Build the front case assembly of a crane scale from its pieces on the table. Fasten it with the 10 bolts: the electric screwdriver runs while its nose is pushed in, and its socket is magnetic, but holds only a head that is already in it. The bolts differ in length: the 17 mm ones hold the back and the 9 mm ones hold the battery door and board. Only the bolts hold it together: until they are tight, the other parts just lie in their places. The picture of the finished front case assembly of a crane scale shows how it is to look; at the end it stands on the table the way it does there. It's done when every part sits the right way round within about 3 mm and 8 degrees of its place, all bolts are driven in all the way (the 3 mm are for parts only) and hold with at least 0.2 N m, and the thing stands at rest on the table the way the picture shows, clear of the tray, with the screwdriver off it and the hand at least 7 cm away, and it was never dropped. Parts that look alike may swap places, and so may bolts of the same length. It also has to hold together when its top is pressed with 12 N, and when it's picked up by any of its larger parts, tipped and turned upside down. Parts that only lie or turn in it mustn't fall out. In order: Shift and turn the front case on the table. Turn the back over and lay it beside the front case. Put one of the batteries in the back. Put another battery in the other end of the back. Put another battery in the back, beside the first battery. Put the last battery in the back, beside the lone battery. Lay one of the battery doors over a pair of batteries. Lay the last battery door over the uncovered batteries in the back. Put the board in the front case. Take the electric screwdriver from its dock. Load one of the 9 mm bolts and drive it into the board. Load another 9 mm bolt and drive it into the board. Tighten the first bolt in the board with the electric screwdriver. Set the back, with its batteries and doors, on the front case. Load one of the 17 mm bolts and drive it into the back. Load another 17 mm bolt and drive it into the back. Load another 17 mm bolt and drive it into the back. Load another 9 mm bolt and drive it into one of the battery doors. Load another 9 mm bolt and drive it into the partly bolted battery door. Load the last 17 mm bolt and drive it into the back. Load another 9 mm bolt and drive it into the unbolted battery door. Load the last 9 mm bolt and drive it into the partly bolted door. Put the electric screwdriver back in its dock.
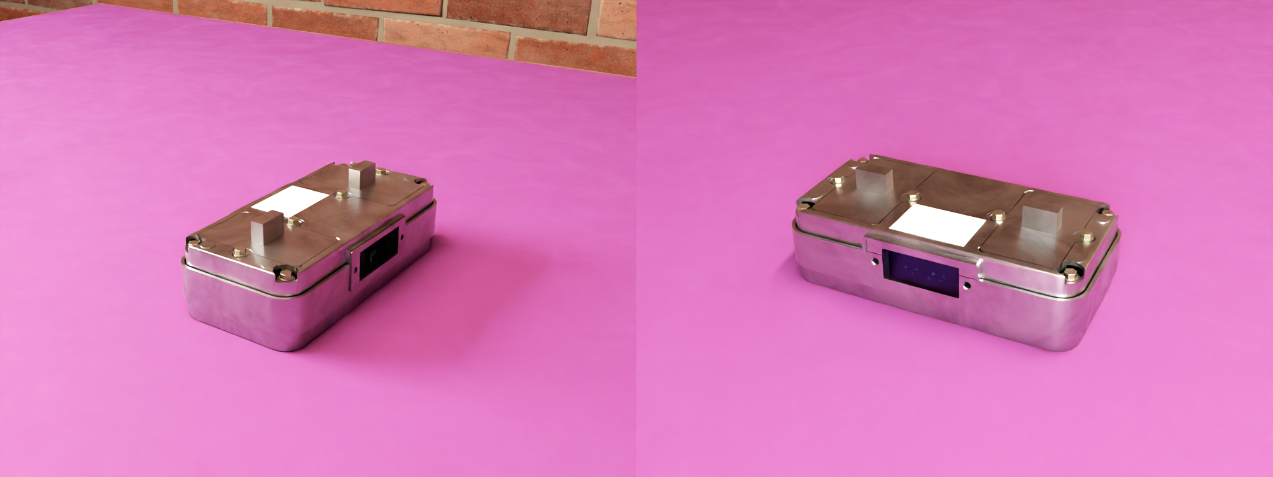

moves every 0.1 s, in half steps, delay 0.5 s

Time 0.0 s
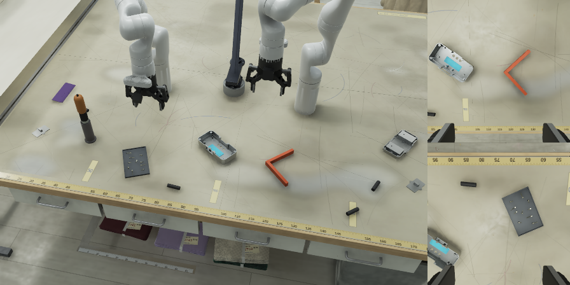C546 R439758539500600500402500521085e409666611 L540741537500600500598500478086e603659585

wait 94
L496506501500498500500
L490516502500494500500
L480536504500486500500
L469554507500478500500
L459568507500472500500
L453574508500470500500
L451580511500468500500
L452582515498468502500
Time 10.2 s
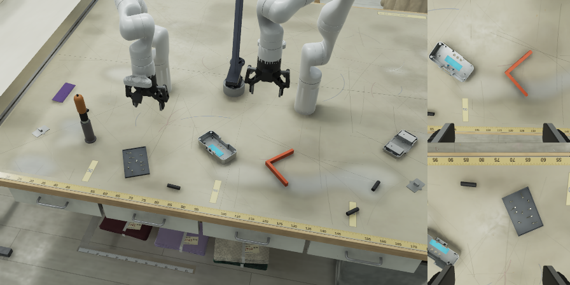C546 R439758539500600500402500521085e409666611 L539743537500600500598500482086e603660584

L454582516498466500500
L454582514498466500500
L452582515498466502500
L456582514498466502500
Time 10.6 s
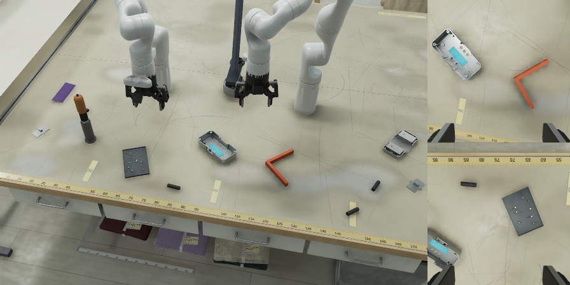C546 R439758539500600500402500521085e409666611 L530758539501600501600499503086e597662578

L459584517498466500500
L459584519498466500500
L457584518498468502500
L460584515498468502500
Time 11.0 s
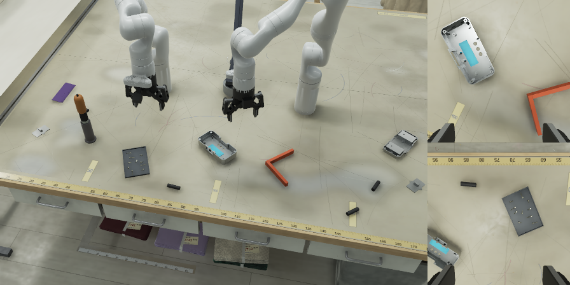C546 R439758539500600500402500521085e409666611 L520776541501600501596499528086e588666570

L468580513500474502500
L476572511500484502500
L487556505498492500500
L497538503
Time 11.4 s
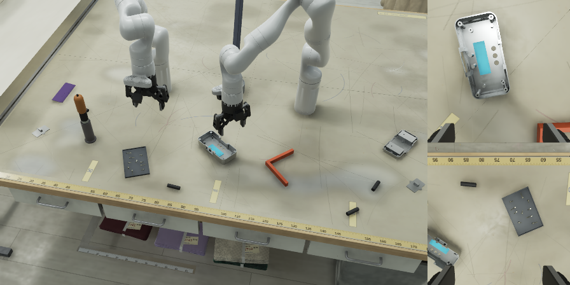C546 R439758539500600500402500521085e409666611 L511794545501600500586499551086e576671564

L502518500
L500506500
hold
hold
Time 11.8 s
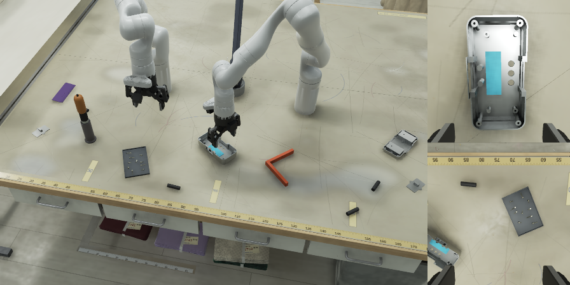C546 R439758539500600500402500521085e409666611 L505811547501600501576499565086e563678559

hold
hold
hold
hold
hold
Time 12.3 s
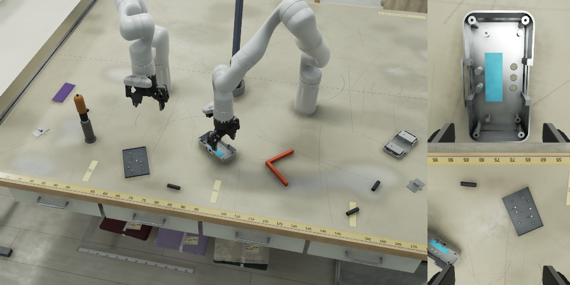C546 R439758539500600500402500521085e409666611 L504814548501600500576500565086e560680558

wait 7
L500502500
L502506500
L502510500
L502512500
L502512500
L504512499
L502512500
L502512500
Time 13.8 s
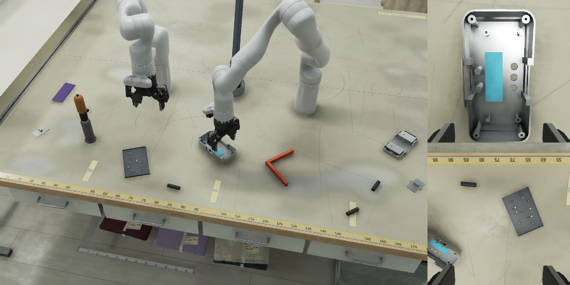C546 R439758539500600500402500521085e409666611 L505815547500600500576500565086e560680558

L500512500
L502510498
L502510500
L502512500
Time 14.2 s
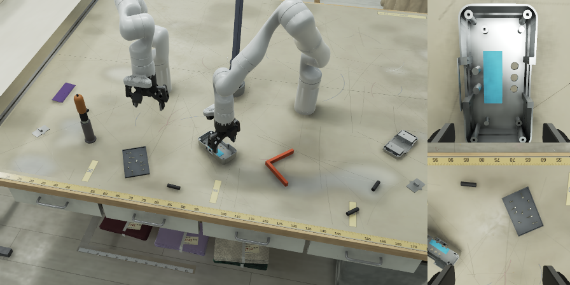C546 R439758539500600500402500521085e409666611 L505818547500600500576500565086e559681557

L500512500
L498512498
L498510498
L500512500
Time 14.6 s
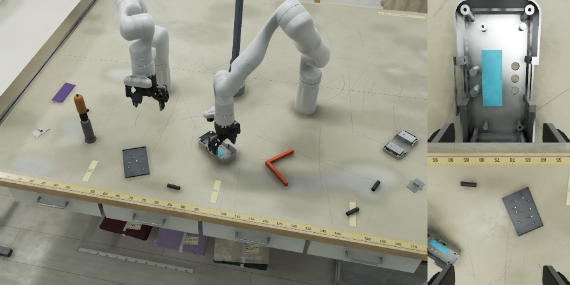C546 R439758539500600500402500521085e409666611 L505820547500600500576500565086e558683556

L500510500
L500512500
L500510500
L500508500
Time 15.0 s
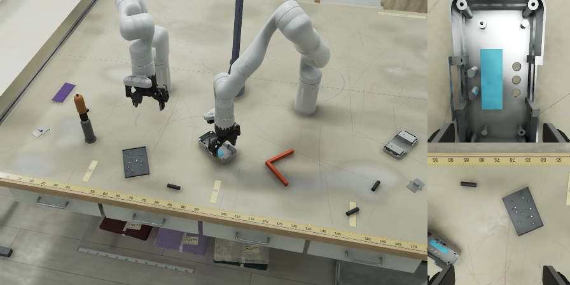C546 R439758539500600500402500521085e409666611 L505823547501600500576499565086e557684555

L500504500
hold
hold
hold
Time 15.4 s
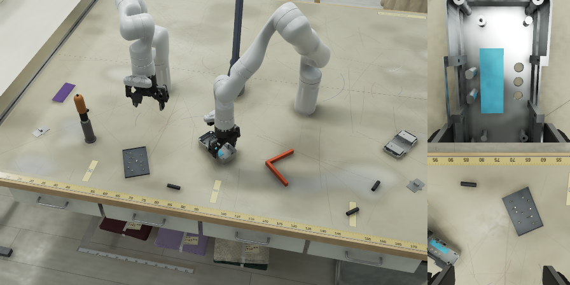C546 R439758539500600500402500521085e409666611 L505825547501600500576500565086e556685554

L500500500500500500485
hold
hold
hold
hold
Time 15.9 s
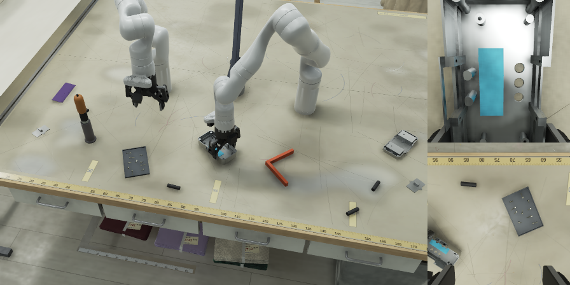C546 R439758539500600500402500521085e409666611 L505826547500600500576500565086e556686554

hold
hold
hold
hold
hold
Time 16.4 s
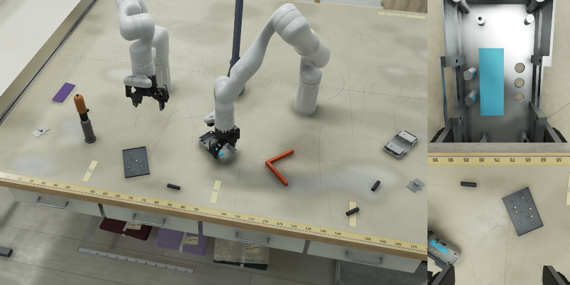C546 R439758539500600500402500521085e409666611 L505826547501600500576500565079e556686554

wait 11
L498496500
L498486500
L498474498500506502500
L494464489500522502500
L490464482500540500500
L487472478500550500500
L487484480502552500500
L485490479500554500500
L483490479500554500500
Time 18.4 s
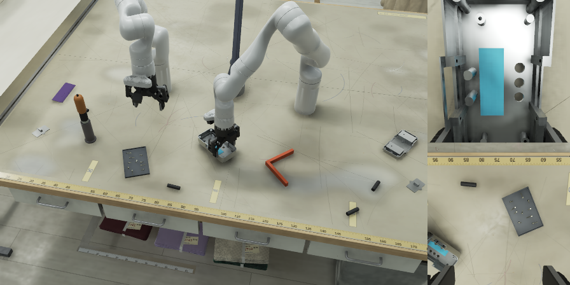C546 R439758539500600500402500521085e409666611 L505822547500600500579500562079e557685555

L486490481500554500500
L489492478500552500500
L487498478500552498500
L488510482500548498500
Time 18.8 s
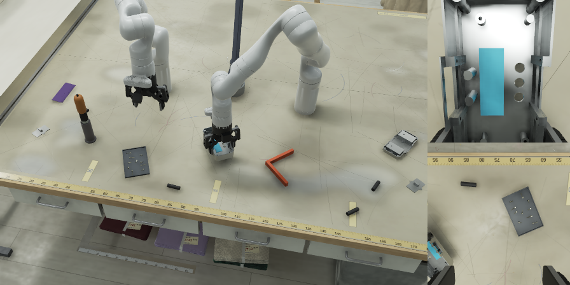C546 R439758539500600500402500521085e409666611 L502817542500600500597500524079e562687549

L491526488500534500500
L496538493500520500500
L498534498
L498522502
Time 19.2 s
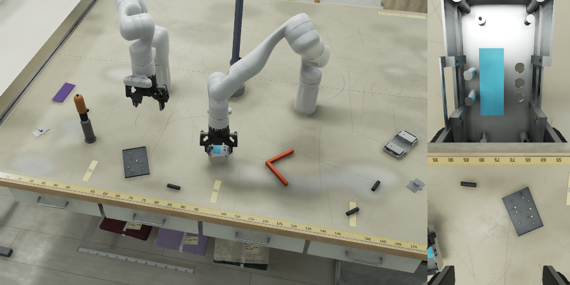C546 R439758539500600500402500521085e409666611 L499815538500600500599500488079e564690545

L500510502
L500502500
hold
hold
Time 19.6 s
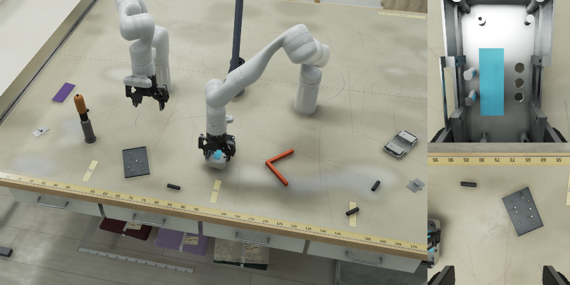C546 R439758539500600500402500521085e409666611 L498822536501600500594499466079e561697540

hold
hold
hold
hold
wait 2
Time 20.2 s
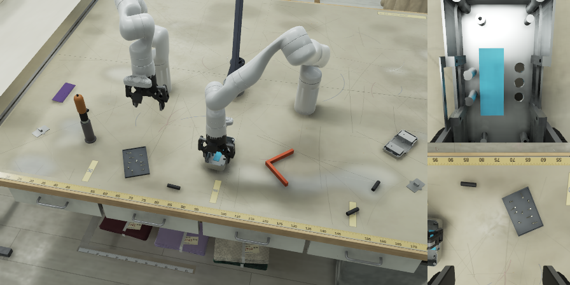C546 R439758539500600500402500521085e409666611 L497823536501600499594499466079e561697540

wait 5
L500502500
L500508500
L500514502
L500512502
L500506502
L500502500
hold
hold
hold
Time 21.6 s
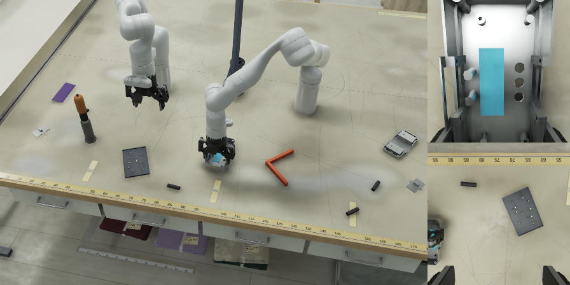C546 R439758539500600500402500521085e409666611 L498825536501600499594499466079e560698540

L500502500500500500514
hold
hold
hold
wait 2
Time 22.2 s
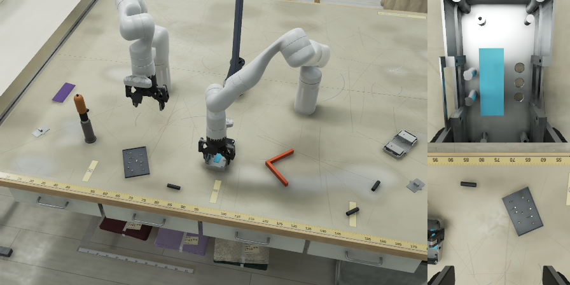C546 R439758539500600500402500521085e409666611 L498826536500600499594499466079e560699539

hold
hold
hold
hold
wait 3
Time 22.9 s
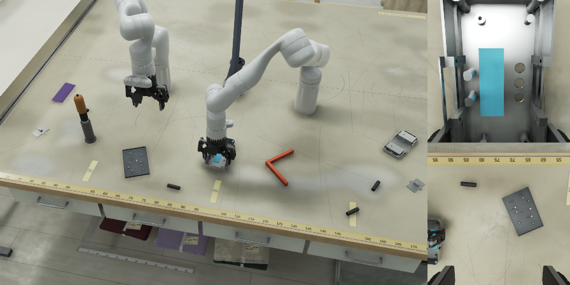C546 R439758539500600500402500521085e409666611 L498826536500600499594499466086e560699539

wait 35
L500494500
L498482500
L498462500
L502444500
L521436493500492500500
L545438490498480502500
L570452485497470505500
L584466480497464507500
L595478477499460506500
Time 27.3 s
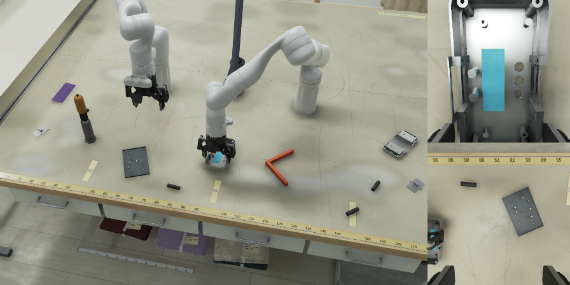C546 R439758539500600500402500521085e409666611 L497822536500600500594500466086e561697540

L599480476499460506500
L599480474497460507500
L596480473497460507500
L595480475499458506500
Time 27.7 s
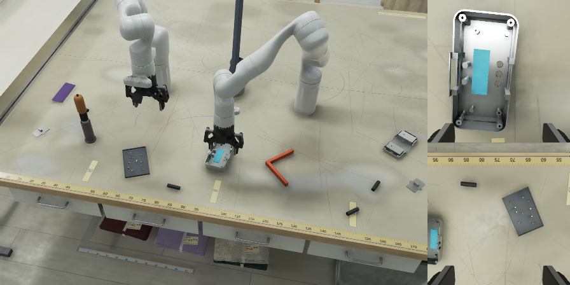C546 R439758539500600500402500521085e409666611 L506809534499600498598501479086e572686546

L597480477500458508500
L600482480500460508500
L601484482500460508500
L599484486500458508500
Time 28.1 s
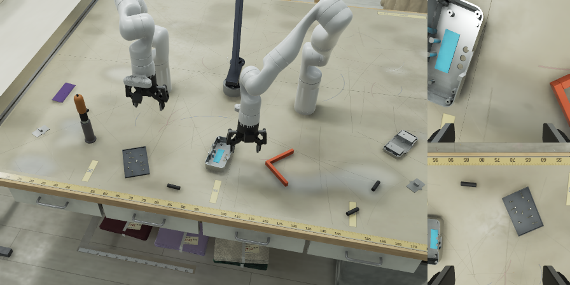C546 R439758539500600500402500521085e409666611 L527805529495600495599506508086e589676554

L600484488500458510500
L600486490500460510500
L602490496502460510500
L600492499502458510500
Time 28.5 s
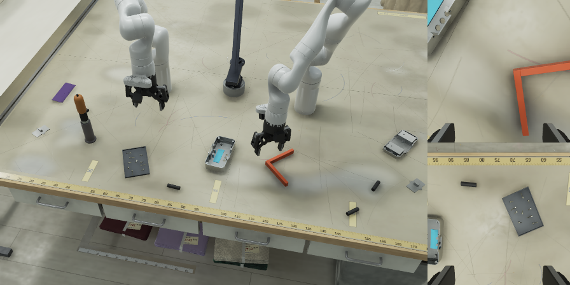C546 R439758539500600500402500521085e409666611 L550800524491599491590512542086e607668567

L599494503503458512500
L600494507503460512500
L601498511503460512500
L601500513503460512500
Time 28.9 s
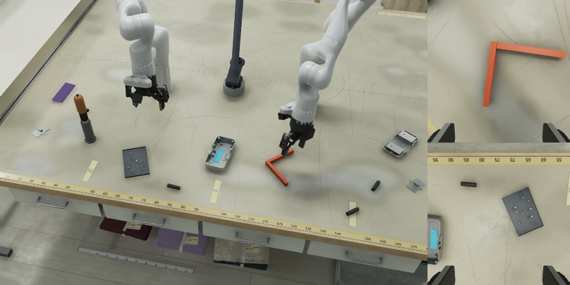C546 R439758539500600500402500521085e409666611 L572797522487598487572518567086e619664579

L601504515503460512500
L600506519505460511500
L598508526505460513500
L596512528505460513500
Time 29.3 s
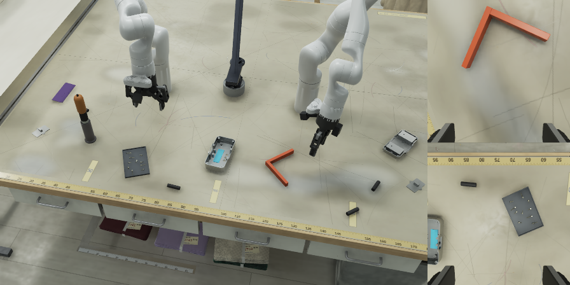C546 R439758539500600500402500521085e409666611 L591796523483597485550521584086e626663587

L596516528505460513500
L595518530505460513500
L594522535505462513500
L591524540507462515500
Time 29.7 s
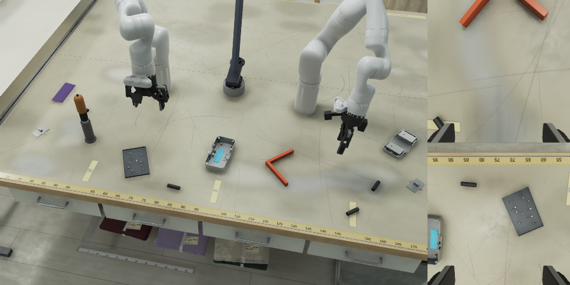C546 R439758539500600500402500521085e409666611 L615796527479596481517523596086e637664599

L589524540507462515500
L589526542507462515500
L592526539507462515500
L590526538507462515500
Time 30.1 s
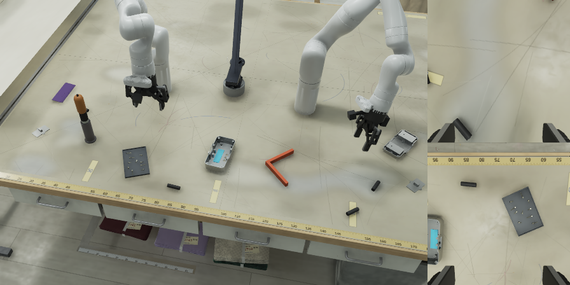C546 R439758539500600500402500521085e409666611 L633799533476595478489520597086e645667605

L586528537507464515500
L570534532507470513500
L553544525504478509500
L528544514503486505500
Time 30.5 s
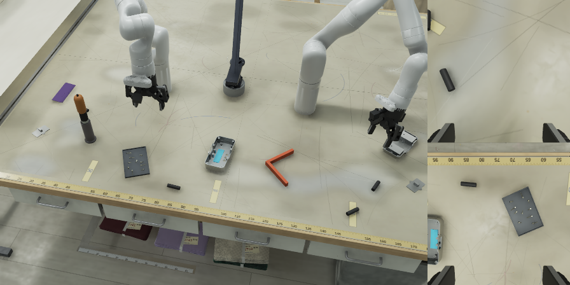C546 R439758539500600500402500521085e409666611 L652804541472593475460513591086e655673612

L514536507
L502520500
hold
hold
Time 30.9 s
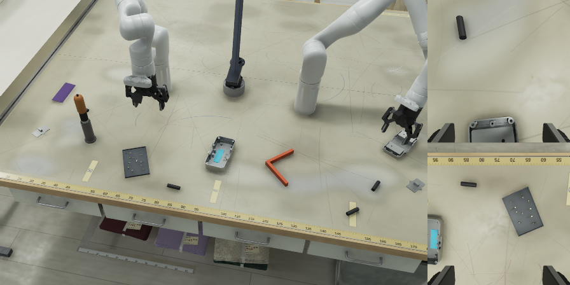C546 R439758539500600500402500521085e409666611 L672811550468591472436502577086e668683618

hold
hold
hold
hold
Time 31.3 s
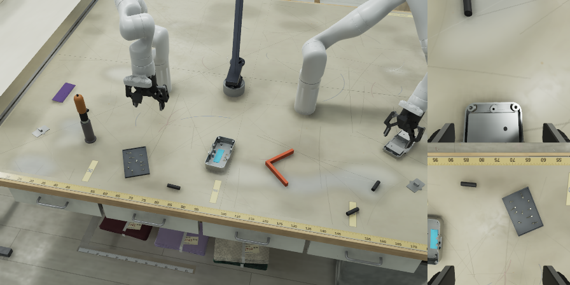C546 R439758539500600500402500521085e409666611 L674818552468590471432500574086e671686617

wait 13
L502504500
L504512499
L508522498500498500500
L510528498
L508530498
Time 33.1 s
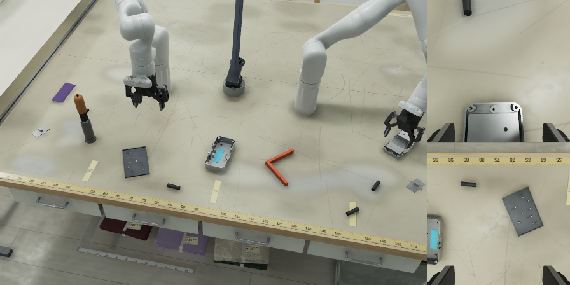C546 R439758539500600500402500521085e409666611 L674818552469591471433500574086e671686617

L504530499
L502524500
L500520500
L500512498
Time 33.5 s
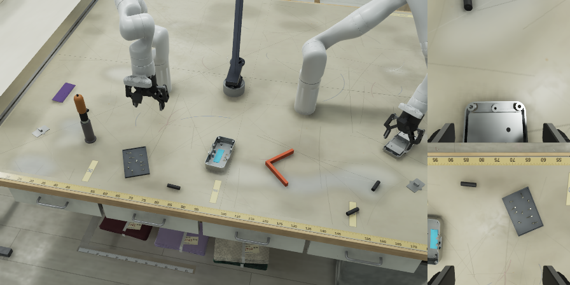C546 R439758539500600500402500521085e409666611 L676822551469591471432500573086e674689616

hold
hold
L500500500500498500475
hold
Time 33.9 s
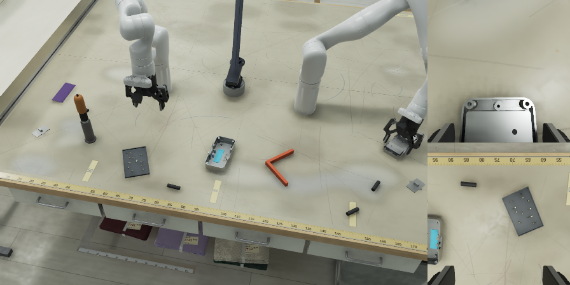C546 R439758539500600500402500521085e409666611 L676827551469590471432500573086e677692616

hold
hold
hold
hold
hold
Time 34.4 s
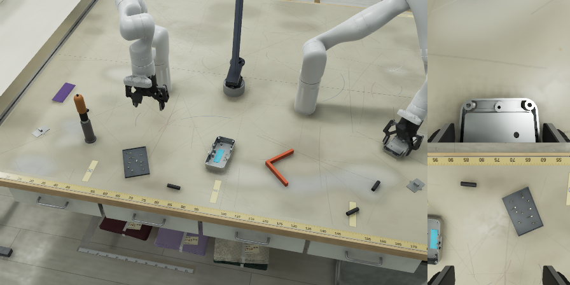C546 R439758539500600500402500521085e409666611 L676828551469590471432500573086e677693615

hold
hold
hold
hold
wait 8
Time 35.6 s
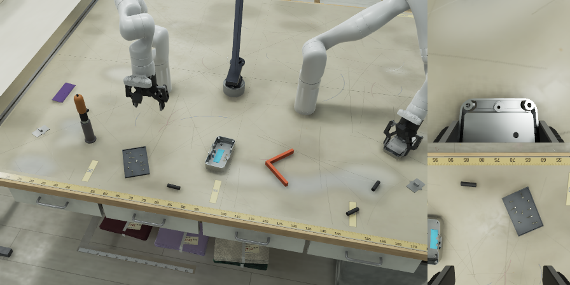C546 R439758539500600500402500521085e409666611 L676828551469590471431500573075e677693615

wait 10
L500498500
L500490502
L500480502
L485466497503496503500
L460456494508490508500
L431460486513480513500
L410470483519474520500
L399482479522472524500
L401486479523472522500
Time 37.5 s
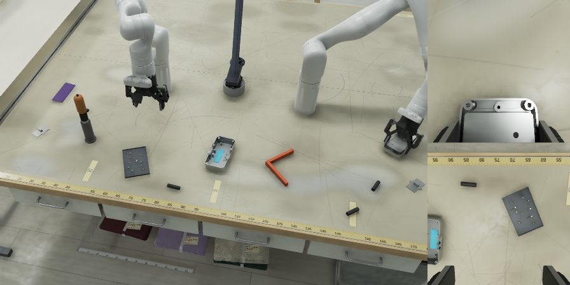C546 R439758539500600500402500521085e409666611 L676826551469590471431500572075e676692616

L397490479523472522500
L397488479523470522500
L400486481525470521500
L401484479527472521500
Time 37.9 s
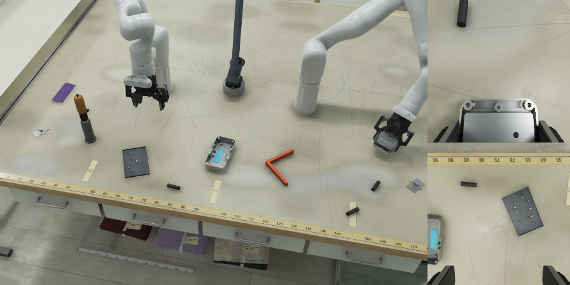C546 R439758539500600500402500521085e409666611 L660818548462589475422483560075e669684611

L399482477527474521500
L397482478527474521500
L397484478529474518500
L397486478531474518500
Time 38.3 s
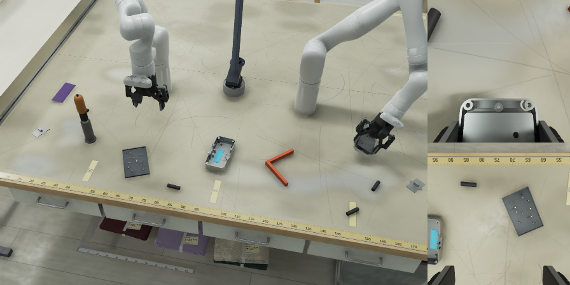C546 R439758539500600500402500521085e409666611 L639816543452586481415461536075e663681600

R506496501499506496500 L397486478530474516500
R517492502498512490500 L397482478530474516500
R534480505498524482500 L397482479530474516500
R551472507498538472500 L398484481532476516500
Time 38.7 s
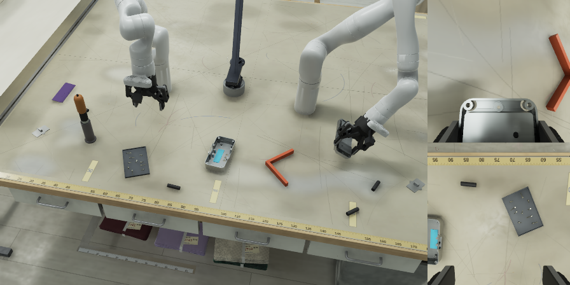C546 R439758539500600500402500521085e409666611 L614812538442581488419442505075e655679585

R563468507499548466500 L397484479534478515500
R568474503502552461500 L396484476534478515500
R568484493507552456500 L398484475534478515500
R568494481510552453500 L401484477536478513500
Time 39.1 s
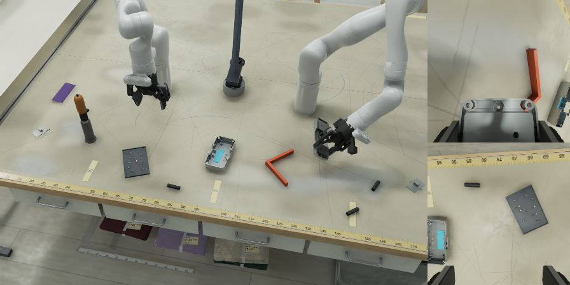C546 R442757540505600499404505527085e409665612 L594809533435576494426436479075e649679576

R565508471514552452500 L403484476536478513500
R564516464518550453500 L399486479537480512500
R560524458522548452500 L401486477537480512500
R560526454524546450500 L399484479537482510500
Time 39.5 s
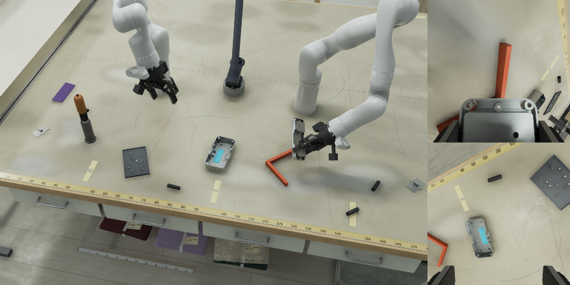C546 R457751540532594493427529562085e408663620 L570806528427568501441438448075e639681562

R561530452526542449500 L399482479537482510500
R559534450528540451500 L398484481539484510500
R561538452532536450500 L402484481539484508500
R563536451534532450500 L404484480539486508500
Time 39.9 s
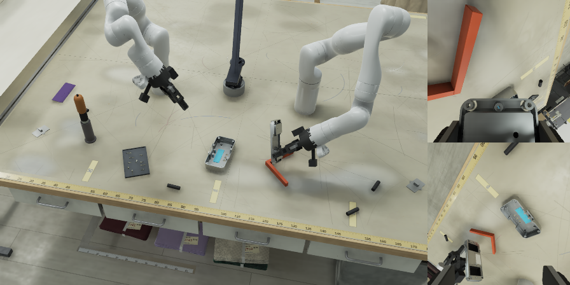C546 R469753534555583489462537585085e404665617 L551803524421561507454450427075e632684553

R560534458528524459500 L409486479536486506500
R557530469522516469500 L420488483534488507500
R543524480512510481500 L442490486526492505500
R530516489 L463494492515496503500
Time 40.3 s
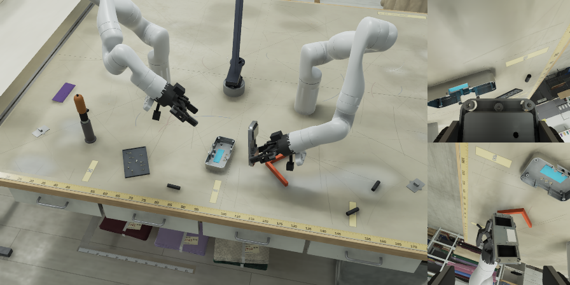C546 R482760524577562484501524597085e394675605 L529800519416553513468471410075e620689543

R518504498 L482498494
R506504501 L495500497502498502500
hold
hold
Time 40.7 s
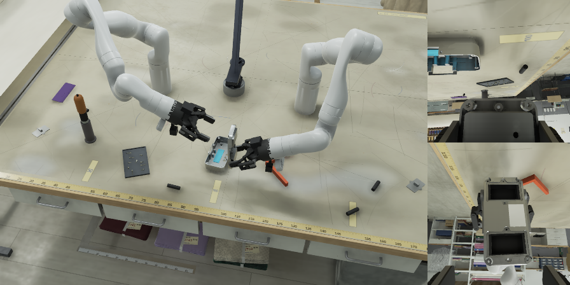C546 R495767517588544482520501598085e385691589 L510797515413545519477495403075e609695535

hold
hold
hold
hold
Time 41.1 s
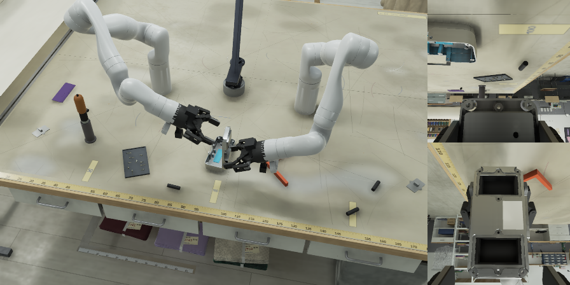C546 R498768516589542481521500598085e385695585 L507796514412543519479500402075e606697533

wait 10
R506502499
R516506497
R525512494502502498500
R531516491
R529516494
R525512494
R515508495
